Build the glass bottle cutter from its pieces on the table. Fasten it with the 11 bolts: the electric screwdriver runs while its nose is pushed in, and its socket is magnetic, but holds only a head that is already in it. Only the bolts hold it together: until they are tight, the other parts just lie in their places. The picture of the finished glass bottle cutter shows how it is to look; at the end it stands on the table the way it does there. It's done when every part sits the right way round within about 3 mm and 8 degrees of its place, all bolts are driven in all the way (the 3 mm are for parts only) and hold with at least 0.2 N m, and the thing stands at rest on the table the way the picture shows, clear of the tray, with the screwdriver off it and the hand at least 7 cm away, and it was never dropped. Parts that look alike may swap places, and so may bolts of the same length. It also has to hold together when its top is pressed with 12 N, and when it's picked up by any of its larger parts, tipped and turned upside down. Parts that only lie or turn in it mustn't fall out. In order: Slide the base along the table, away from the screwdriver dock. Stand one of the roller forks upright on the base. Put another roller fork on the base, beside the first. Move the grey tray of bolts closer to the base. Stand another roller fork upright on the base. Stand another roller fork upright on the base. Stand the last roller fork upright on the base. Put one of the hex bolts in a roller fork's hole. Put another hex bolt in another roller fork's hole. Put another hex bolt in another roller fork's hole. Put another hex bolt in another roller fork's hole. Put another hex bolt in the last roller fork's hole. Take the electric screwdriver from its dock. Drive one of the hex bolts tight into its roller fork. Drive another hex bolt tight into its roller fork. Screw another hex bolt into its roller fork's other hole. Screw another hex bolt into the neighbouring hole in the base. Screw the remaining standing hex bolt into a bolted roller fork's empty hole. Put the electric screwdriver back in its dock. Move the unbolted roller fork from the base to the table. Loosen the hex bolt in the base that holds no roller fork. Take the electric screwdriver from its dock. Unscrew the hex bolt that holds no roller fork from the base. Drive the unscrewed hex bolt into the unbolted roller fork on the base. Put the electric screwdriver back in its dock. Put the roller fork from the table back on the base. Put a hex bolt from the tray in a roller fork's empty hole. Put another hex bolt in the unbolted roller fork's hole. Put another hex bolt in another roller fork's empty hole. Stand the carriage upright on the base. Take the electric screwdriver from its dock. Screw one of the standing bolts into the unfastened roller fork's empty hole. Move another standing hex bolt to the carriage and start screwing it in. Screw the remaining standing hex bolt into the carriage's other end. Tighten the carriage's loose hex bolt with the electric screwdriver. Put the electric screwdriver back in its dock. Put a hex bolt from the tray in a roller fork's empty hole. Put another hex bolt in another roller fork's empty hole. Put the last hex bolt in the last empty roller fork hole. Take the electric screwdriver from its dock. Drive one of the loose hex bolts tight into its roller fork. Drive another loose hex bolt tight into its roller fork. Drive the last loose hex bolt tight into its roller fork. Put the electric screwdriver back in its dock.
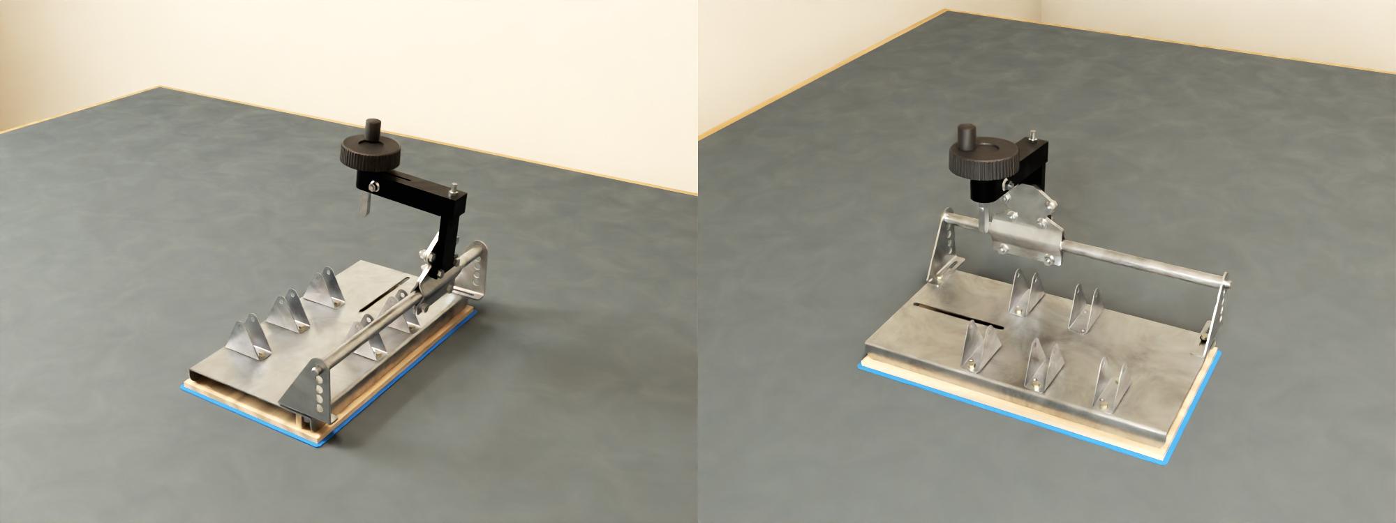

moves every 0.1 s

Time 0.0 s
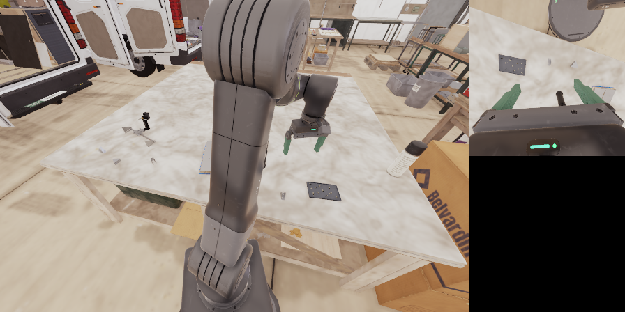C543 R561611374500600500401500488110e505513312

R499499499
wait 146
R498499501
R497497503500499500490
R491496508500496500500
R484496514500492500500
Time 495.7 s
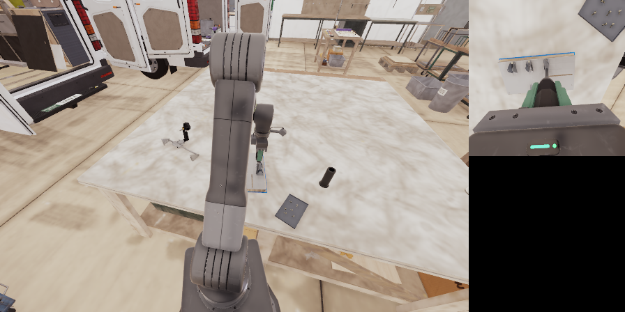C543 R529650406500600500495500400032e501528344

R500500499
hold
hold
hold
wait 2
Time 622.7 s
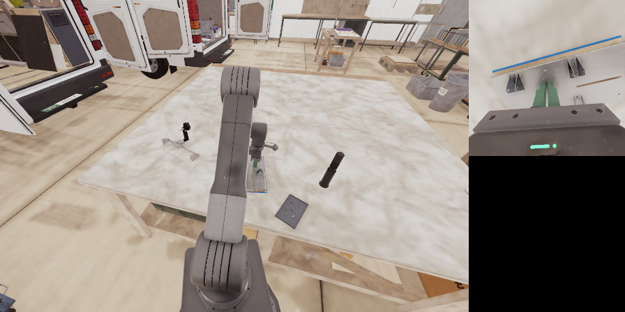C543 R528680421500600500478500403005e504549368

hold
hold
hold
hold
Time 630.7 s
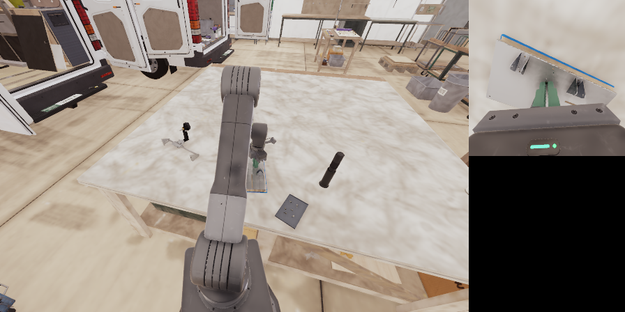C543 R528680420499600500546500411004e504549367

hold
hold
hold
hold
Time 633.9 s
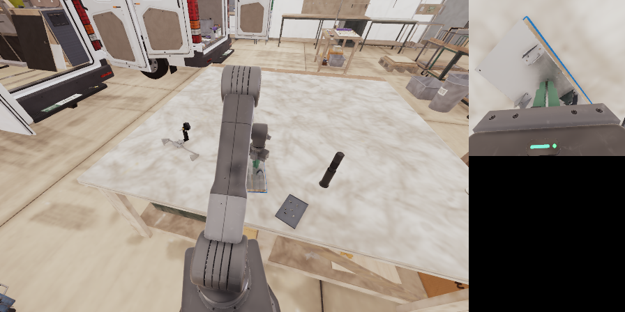C543 R529680419500600500580500441004e504548367

R500499499499494499500
R500499499500496499500
R500499499500498500500
hold
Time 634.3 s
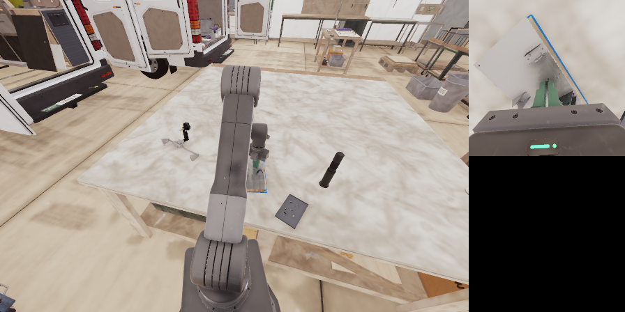C543 R529680419500600499584499446004e504548367

hold
hold
hold
hold
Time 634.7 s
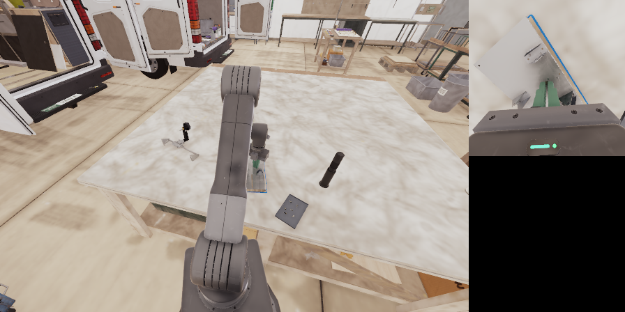C543 R529680419500600499584500446004e504548367

hold
hold
hold
hold
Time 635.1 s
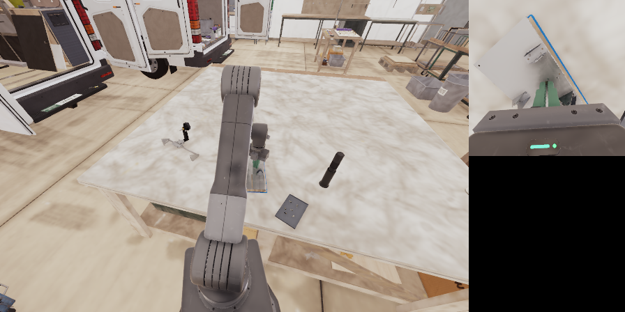C543 R529680419500600499584500446004e504548367

hold
hold
hold
hold
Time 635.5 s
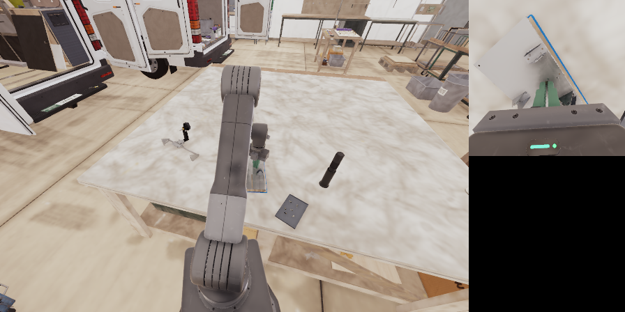C543 R529680419500600499584500446004e504548367

hold
hold
hold
hold
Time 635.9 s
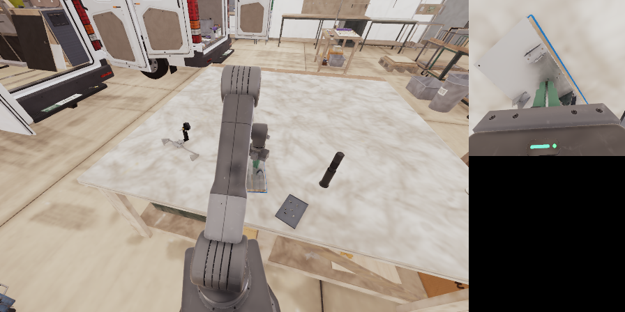C543 R529680419500600499584500446004e504548367

hold
hold
hold
hold
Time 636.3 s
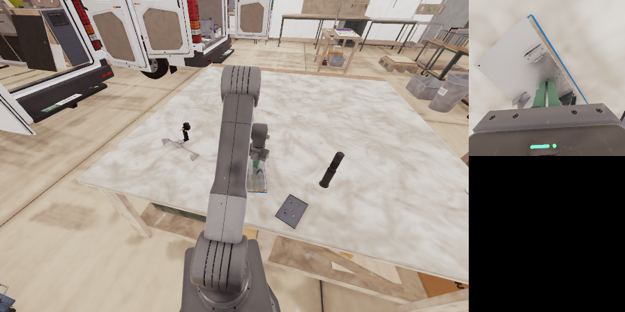C543 R529680419500600499584500446004e504548367

hold
hold
hold
hold
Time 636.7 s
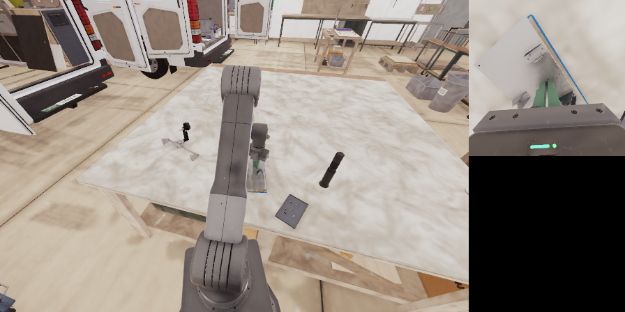C543 R529680419500600499584500446004e504548367

hold
hold
hold
hold
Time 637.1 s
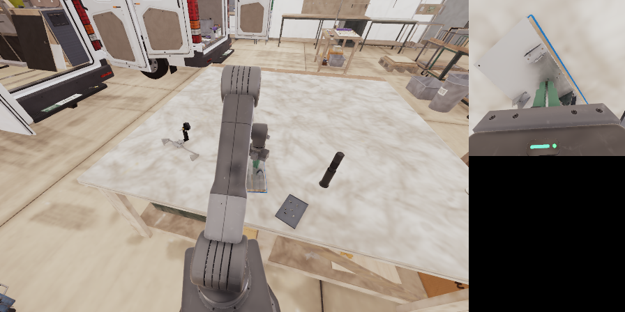C543 R529680419500600499584500446004e504548367

hold
hold
hold
hold
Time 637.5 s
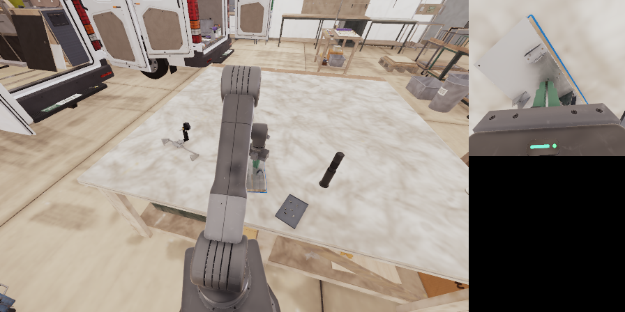C543 R529680419500600499584500446004e504548367

hold
hold
hold
hold
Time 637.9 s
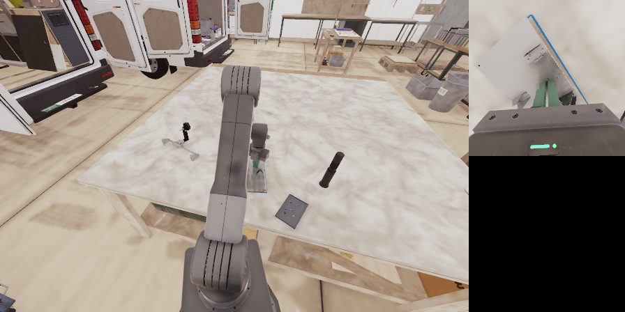C543 R529680419500600499584500446004e504548367

hold
hold
hold
hold
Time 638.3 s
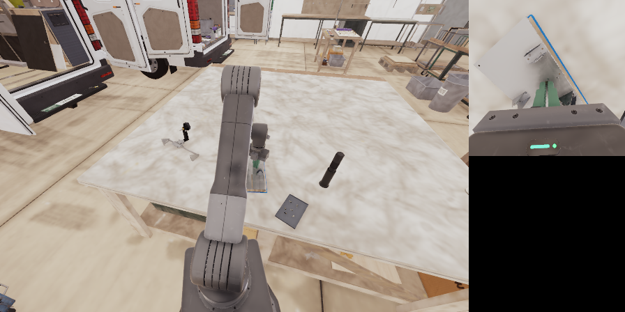C543 R529680419500600499584500446004e504548367

hold
hold
hold
hold
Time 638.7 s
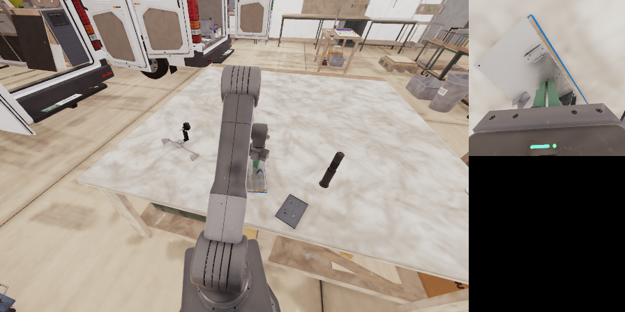C543 R529680419500600499584500446004e504548367

hold
hold
hold
hold
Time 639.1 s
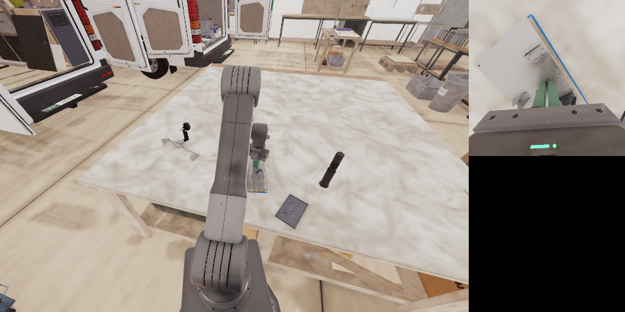C543 R529680419500600499584500446004e504548367

hold
hold
hold
hold
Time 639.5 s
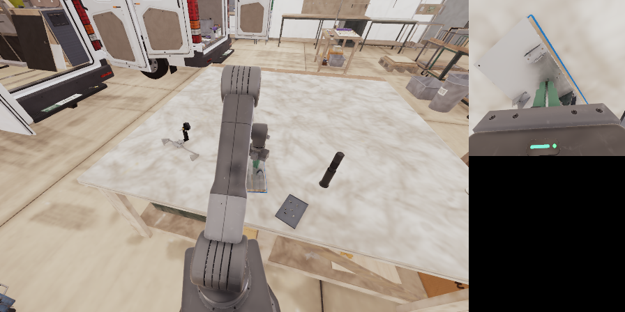C543 R529680419500600499584500446004e504548367

R500501499
R500503499
R500506499
R500509499
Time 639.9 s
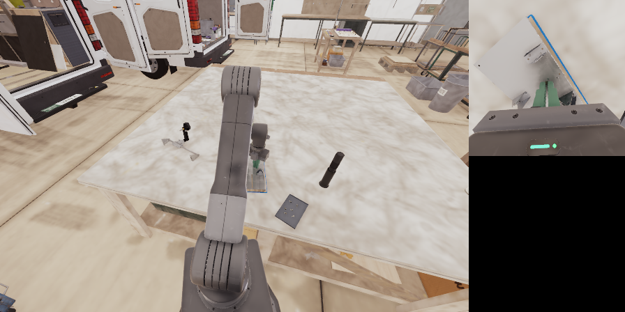C543 R529680419500600500584500446005e504549368

R500512499
R500514499
R500516499
R500517498
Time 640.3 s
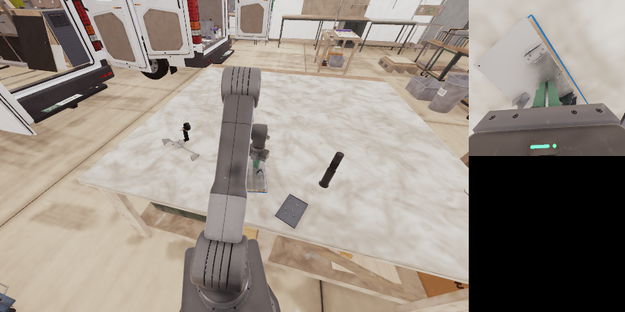C543 R529680420500600500584500446005e504549369

hold
hold
R500518498
hold
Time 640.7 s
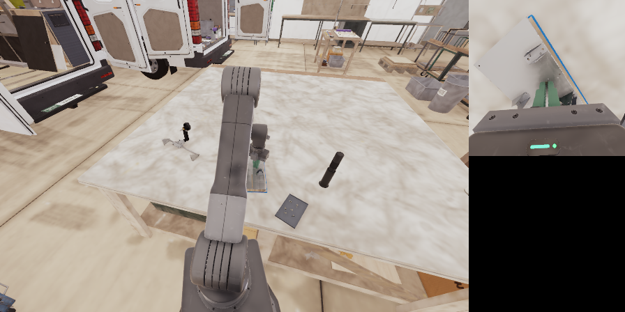C543 R529680420501600501584500446005e504549369

hold
hold
hold
hold
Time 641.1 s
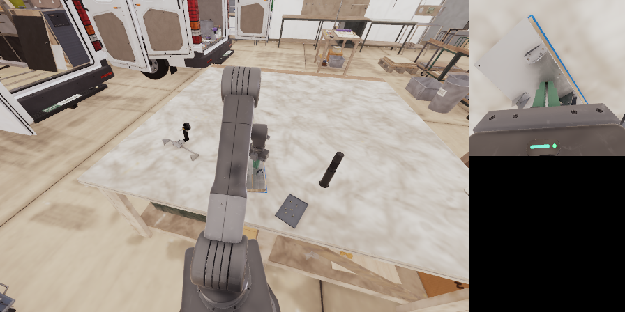C543 R529680420501600501584500446005e504549369

R500518498499499500500
R500519498499496500500
R500518498498494501500
R500518498498493501500
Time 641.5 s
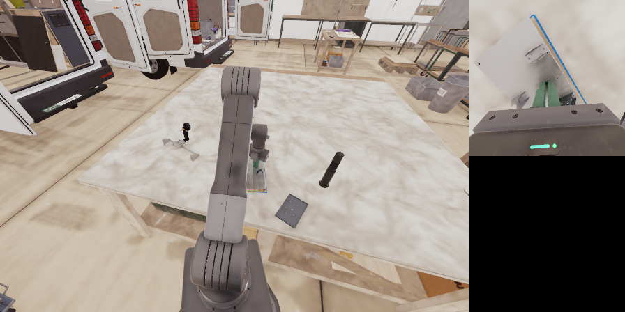C543 R529680420501600501586500449005e504549369

R500519498498493500500
R500519498498493500500
R500519498498492501500
R500519498498492501500
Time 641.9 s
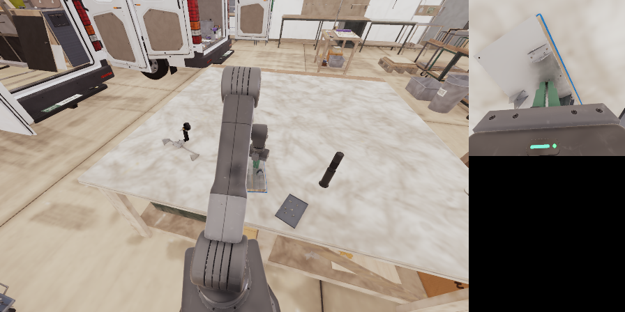C543 R529680420501600501590500457005e504549369

R500519498498494500500
hold
R500519498498498501500
hold
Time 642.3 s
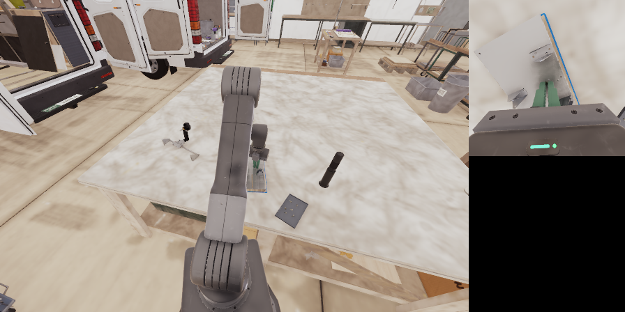C543 R529680420501600501592499462005e504549369

hold
hold
hold
hold
